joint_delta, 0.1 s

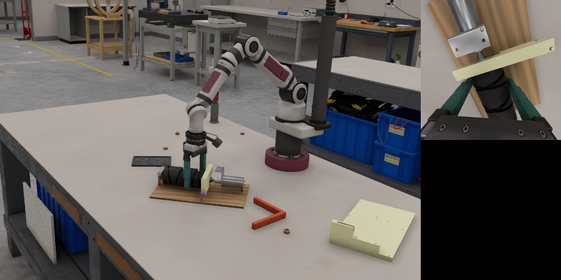R joints -1 47 94 -12 45 59, 439 9 30, 0 0 -100, 93 36 0, 76. Camera 1306 1280 699, -56 -77 -32, -81 58 4

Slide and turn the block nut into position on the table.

R508464566510466572489
